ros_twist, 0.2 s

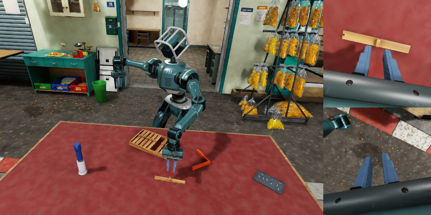R 400 -250 1035, 0 0 -100, 99 -13 0, 20. L 569 582 834, 20 16 -97, 63 -78 0, 24. Base. Camera 1135 1116 1625, -59 -66 -47, -75 66 3

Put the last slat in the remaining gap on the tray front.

right_twist: {linear: {x: 0.000, y: 0.000, z: 0.000}, angular: {x: 0.00, y: 0.00, z: 0.00}}
right_gripper: {position: 0.020}
left_twist: {linear: {x: 0.023, y: 0.014, z: -0.072}, angular: {x: 0.00, y: 0.00, z: 0.00}}
left_gripper: {position: 0.024}
cmd_vel: {linear: {x: 0.000, y: 0.000}, angular: {z: 0.00}}
